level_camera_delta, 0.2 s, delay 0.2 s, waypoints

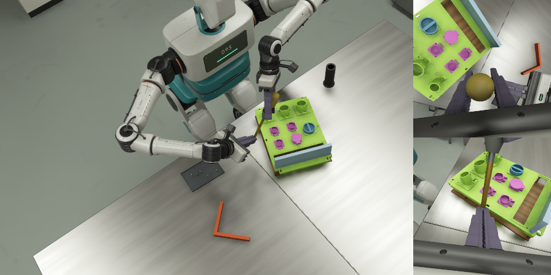R -41 1556 933, 51 66 55, 67 8 -73, 1. L 31 1446 973, -5 91 -42, -29 -42 -86, 35. Base. Camera 1663, -12 85 52, 99 14 0

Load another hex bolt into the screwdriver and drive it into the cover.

R497498497500500500513 L503495502500500500489 B500500500
